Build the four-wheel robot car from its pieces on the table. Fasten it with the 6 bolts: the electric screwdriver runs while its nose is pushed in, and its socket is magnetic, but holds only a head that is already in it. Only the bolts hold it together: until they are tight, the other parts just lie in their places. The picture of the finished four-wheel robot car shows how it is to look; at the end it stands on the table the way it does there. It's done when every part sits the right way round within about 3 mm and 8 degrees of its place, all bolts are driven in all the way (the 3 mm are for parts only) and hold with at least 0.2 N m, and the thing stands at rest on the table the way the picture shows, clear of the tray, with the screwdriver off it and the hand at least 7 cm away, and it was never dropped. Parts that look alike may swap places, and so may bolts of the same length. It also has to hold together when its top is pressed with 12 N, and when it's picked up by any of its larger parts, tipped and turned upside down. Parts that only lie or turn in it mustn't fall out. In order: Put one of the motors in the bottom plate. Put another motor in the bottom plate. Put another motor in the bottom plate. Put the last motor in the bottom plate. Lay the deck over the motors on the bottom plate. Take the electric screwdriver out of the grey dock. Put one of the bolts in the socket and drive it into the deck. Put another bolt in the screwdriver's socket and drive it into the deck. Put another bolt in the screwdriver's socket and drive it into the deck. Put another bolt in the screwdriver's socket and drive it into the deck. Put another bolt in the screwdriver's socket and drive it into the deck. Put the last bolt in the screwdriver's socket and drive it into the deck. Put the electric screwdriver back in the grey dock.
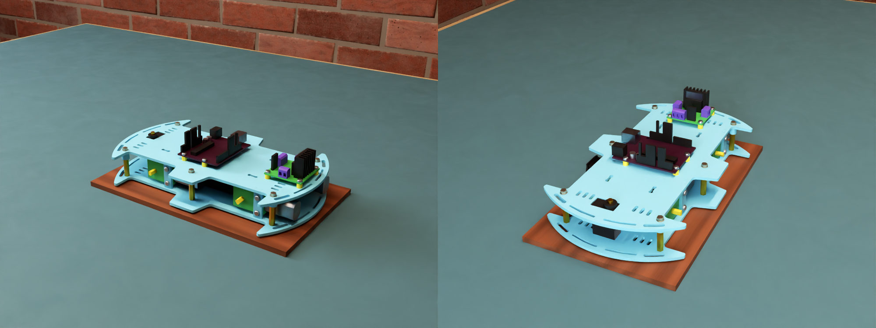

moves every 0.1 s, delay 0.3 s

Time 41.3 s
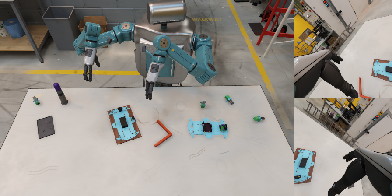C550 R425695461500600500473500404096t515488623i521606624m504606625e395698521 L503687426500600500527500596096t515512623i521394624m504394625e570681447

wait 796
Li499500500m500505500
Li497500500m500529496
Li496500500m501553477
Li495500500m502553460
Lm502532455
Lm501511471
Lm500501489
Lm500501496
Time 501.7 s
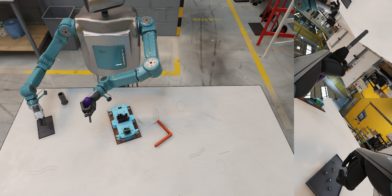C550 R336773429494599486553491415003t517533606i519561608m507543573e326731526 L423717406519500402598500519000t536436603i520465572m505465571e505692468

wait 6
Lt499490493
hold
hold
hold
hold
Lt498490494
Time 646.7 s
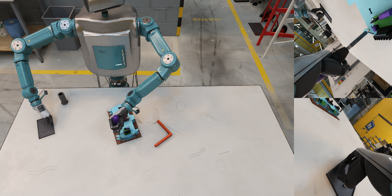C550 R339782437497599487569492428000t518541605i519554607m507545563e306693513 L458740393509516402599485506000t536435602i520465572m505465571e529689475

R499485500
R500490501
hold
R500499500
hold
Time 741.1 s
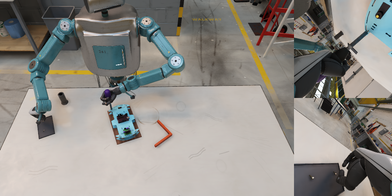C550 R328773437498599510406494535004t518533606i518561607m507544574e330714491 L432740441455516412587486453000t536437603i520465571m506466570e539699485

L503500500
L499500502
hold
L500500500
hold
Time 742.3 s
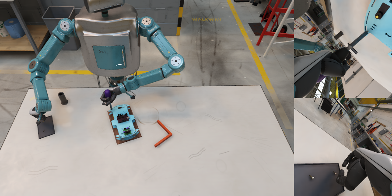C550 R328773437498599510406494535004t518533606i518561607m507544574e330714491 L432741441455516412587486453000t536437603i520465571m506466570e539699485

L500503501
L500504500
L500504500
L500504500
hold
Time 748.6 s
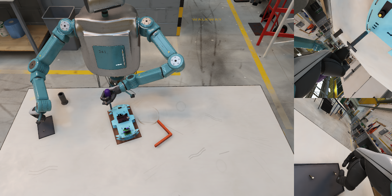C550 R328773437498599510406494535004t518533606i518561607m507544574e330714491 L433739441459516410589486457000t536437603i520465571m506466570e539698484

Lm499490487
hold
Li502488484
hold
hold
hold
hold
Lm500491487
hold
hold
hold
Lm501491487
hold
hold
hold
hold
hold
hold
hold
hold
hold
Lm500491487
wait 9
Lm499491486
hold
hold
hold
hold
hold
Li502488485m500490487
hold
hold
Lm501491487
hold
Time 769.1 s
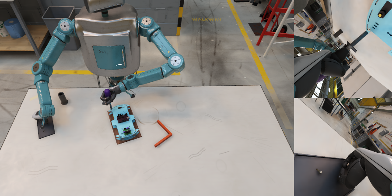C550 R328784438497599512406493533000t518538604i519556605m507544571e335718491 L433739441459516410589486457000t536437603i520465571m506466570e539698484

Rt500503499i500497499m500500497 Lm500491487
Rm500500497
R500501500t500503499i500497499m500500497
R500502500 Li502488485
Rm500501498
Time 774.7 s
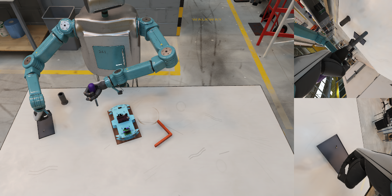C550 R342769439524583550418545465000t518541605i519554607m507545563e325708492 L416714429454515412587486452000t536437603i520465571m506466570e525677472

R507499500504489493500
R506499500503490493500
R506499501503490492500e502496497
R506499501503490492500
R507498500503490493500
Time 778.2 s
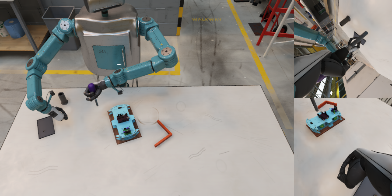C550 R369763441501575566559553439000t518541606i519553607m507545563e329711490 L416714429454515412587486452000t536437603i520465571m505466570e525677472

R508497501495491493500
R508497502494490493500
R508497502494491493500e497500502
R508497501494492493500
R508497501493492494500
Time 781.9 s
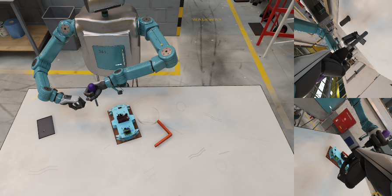C550 R397755444536592485593466516000t518541606i519553607m507545563e326723506 L416714429454515412587486452000t536437603i520465571m505466570e525677472

R508498502487498498500e497502509
R508498503487498499500
R508499503487499499500
R509499502487499498500
R509498502487499498500
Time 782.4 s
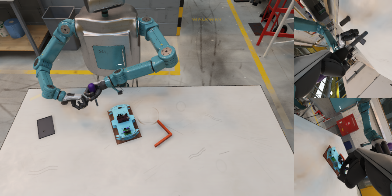C550 R401755444542585469590466528000t518541606i519554607m507545563e326726511 L416714429454515412587486452000t536437603i520465571m506466570e525677472

R509498503487499499500
R508499503487499499500
R508499503487499499500
R509499503487500499500 Lm500491487
R509499503487500499500
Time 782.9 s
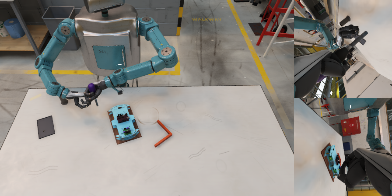C550 R406753445545573449588472538000t518541606i519554607m507545563e325728516 L416714429454515412587486452000t536437603i520465571m506466570e525677472

R509499502487499499500
R509499502487499499500
R509499501487499499500
R508499501487499499500
R508499502487500499500
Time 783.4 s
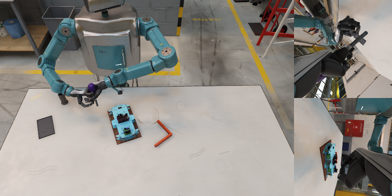C550 R411752446547558434587480545000t518541606i519554607m507545563e327731522 L416714429454515412587486452000t536437603i520465571m506466570e525677472

R509500502487500499500 Lm499491487
R510500501487499499500
R510499500487499499500
R510499498487499499500
R511499495487499499500
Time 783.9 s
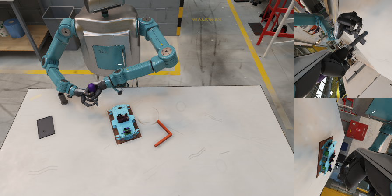C550 R415751446549542424586488549000t518541606i519554607m507545563e330735527 L416714429454515412587486452000t536437603i520465571m506466570e525677472

R512499491489500499500
R513498487494500499500 Lm500491487
R510497486
R505498492
Lm501491487
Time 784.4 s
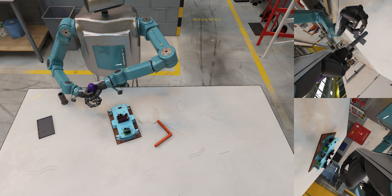C550 R421750444551520416585499552000t518541606i519554607m507545563e336740529 L416714429454515412587486452000t536437603i520465571m505466570e525677472

R500499501
hold
R500500500
hold
R500500500499500500500
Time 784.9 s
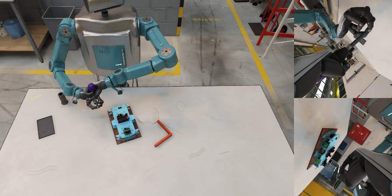C550 R424749440551519416585499552000t518541606i519554607m507545563e339741525 L416714429454515412587486452000t536437603i520465571m506466570e525677472

hold
hold
hold
hold
hold
Lm500491487
Li502488485
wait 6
Lm499491487
Li501489484
hold
hold
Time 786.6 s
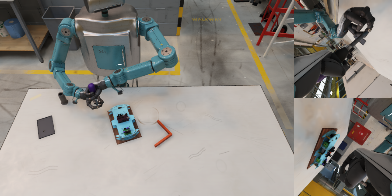C550 R424749440551518416585500552000t518541606i519554607m507545563e339741526 L416714429454515412587486452000t536437603i520465572m506466570e525677472

hold
hold
Lt498496498i502489484m501491487
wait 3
Lt499498499
R500499500500498501500 Li503489484
R500495500498493504500
R500494500498491505500
R500495500499494503500
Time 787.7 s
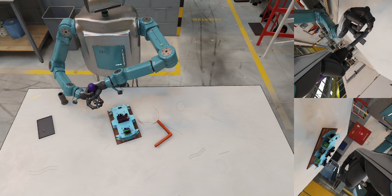C550 R424749440551518416585500552000t518541606i519554607m507545563e339741526 L416714429454515412587486452000t535437603i519465572m505466570e525677472

R500497500
R500498501
R500498501500499500500
R499499500500496500500
R499500499500495500500 Li502489484
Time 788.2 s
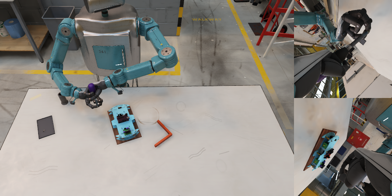C550 R425747441558519421580505560000t518541606i519554607m507545563e338739521 L416714429454515412587486452000t536437603i520465572m506466570e525677472

R500499499500496500500
R501499499500499500500
R502500501500504500500
R502500502500508500500
R500500502500510500500
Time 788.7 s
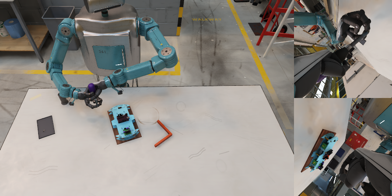C550 R425746441563519424576505565000t518541606i519554607m507545563e338738519 L416714428454515412587486452000t536437603i520465572m506466570e525677472

R499499500500508500500
R499500499500503500500
R500500499500497500500
R500500499500492500500
R500499500500492500500
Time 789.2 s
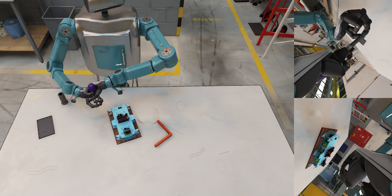C550 R424746441553519417584505554000t518541606i519554607m507545563e337739523 L416714429454515412587486452000t536437603i520465572m506466570e525677472

R500499500500497500500
R500499500500502499500
hold
Lm499491487
R499501500e497498499 Li501489483
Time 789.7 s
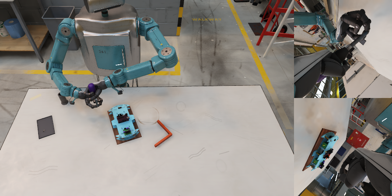C550 R425746441559519422579505561000t518541606i519554607m507545563e337738520 L416714428454515412587486452000t536437603i520465572m506466570e525677472

R500502501
R500502501500500501500
R500502501
Lm500491487
Lt498497498
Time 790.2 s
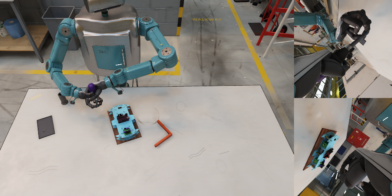C550 R424746441558519421580505560000t518541606i519554607m507545563e337738521 L416715429454516412587486452000t536437603i519465571m505466570e525677472

Lt498496498i502489483m501491487
hold
hold
Lt499498499
hold
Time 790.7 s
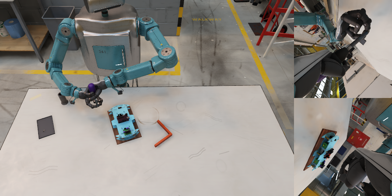C550 R424746441558519421580505560000t518541606i519554607m507545563e337738521 L416714429454515412587486452000t536437603i519465571m505466570e525677472

R500501500t501504498 Li503489484
R500502500
R500503500
R500504500
R500505500
R500505500
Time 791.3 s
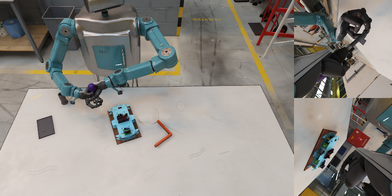C550 R424747441558519421580505560000t518541606i519554607m507545563e337738521 L416714428454515412587486452000t536437603i520465571m506466570e525677472

R500503500t500504498i500497499 Li502489484
hold
R500499500
R500499500i501496499
hold
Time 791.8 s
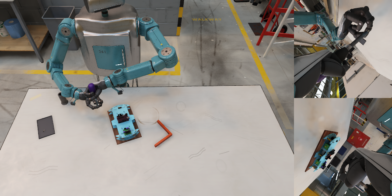C550 R424749441558519421580505560000t518542605i519552606m507545563e337739521 L416714428454515412587486452000t536437603i520465571m506466570e525677472

Rt501504497i501496498 Lm499491487
Rt500505497
Ri500496498
hold
hold
Rt501505497
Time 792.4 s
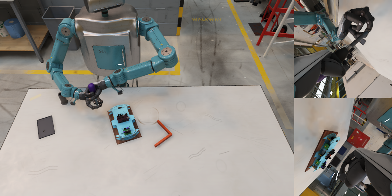C550 R424749441558519421580505560000t518542606i520552607m507545563e337739521 L416714429454515412587486452000t536437603i520465571m505466570e525677472

Li501489484m500491487
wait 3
Lt498497498m501491487
Lt498496498i502489484
hold
hold
L500499500t499498499
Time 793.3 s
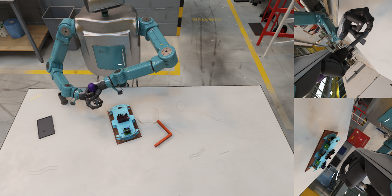C550 R424749441558519421580505560000t518542606i519552607m507545563e337739521 L416714429454515412587486452000t536437603i519465571m505466570e525677472

hold
hold
hold
hold
Li503489484
hold
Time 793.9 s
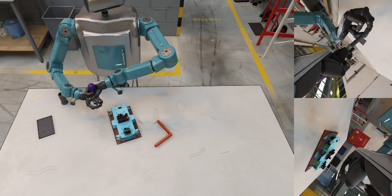C550 R424749441558519421580505560000t518542606i519552607m507545563e337739521 L416714428454515412587486452000t536437603i519465571m506466570e525677472

hold
hold
hold
hold
Li502489484
Lm500491487
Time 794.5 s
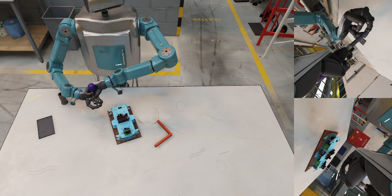C550 R424749441558519421580505560000t518542606i519552607m507545563e337739521 L416714428454515412587486452000t536437603i520465571m506466570e525677472

hold
hold
hold
Lm499491487
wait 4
Li501488484
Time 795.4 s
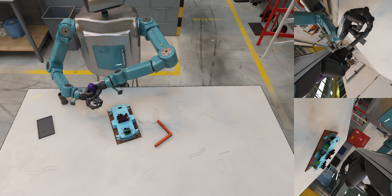C550 R424749441558519421580505560000t518542606i519552607m507545563e337739521 L416714428454515412587486452000t536437603i520465571m505466570e525677472

Lm500491487
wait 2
Lt498497498
Lt498496498i502489484m501491487
hold
Lt498496498
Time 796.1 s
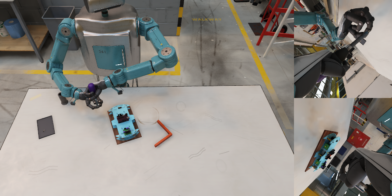C550 R424749441558519421580505560000t518542606i519552607m507545563e337739521 L416714428454515412587486452000t536437603i519465571m505466570e525677472

Lt499497499
Lt499498499i503489484
hold
hold
hold
hold
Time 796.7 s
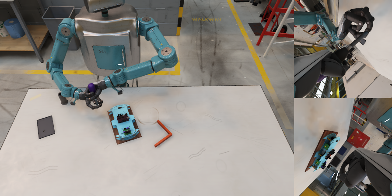C550 R424749441558519421580505560000t518542606i519552607m507545563e337739521 L416714428454515412587486452000t536437603i520465571m506466570e525677472

hold
hold
hold
hold
hold
Li502489484
hold
Lm500491487
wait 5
Li501488484m499491487
Rt501504497i501497498m500500501
Rt500500499i500501500m500500502
Rt500495500i499506500m500499507
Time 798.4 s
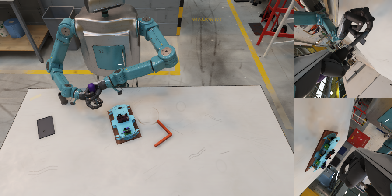C550 R424749441558519421580505560000t518542606i519552607m507545563e337739521 L416714428454515412587486452000t536437603i520465571m506466570e525677472

Rt500493501i499508501m500497509 Lt498497498
Ri499506501m500498506 Lt498496498
Rm499500502 Li503489484m501491487
Rt500498500m499501502 Lt498496498
hold
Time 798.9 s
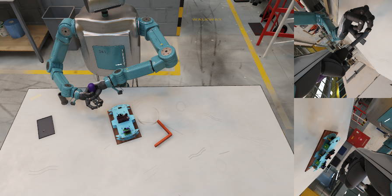C550 R424749441558519421580505560000t518538606i519557607m507543569e337739521 L416714428454515412587486452000t535437603i519465571m505466570e525677472

R499500501t500498500i500501500 Lt499497499
R498500503i500501500m500501502 Lt499498499
R495501507
R492501512
R489500511504500500500 L505501500
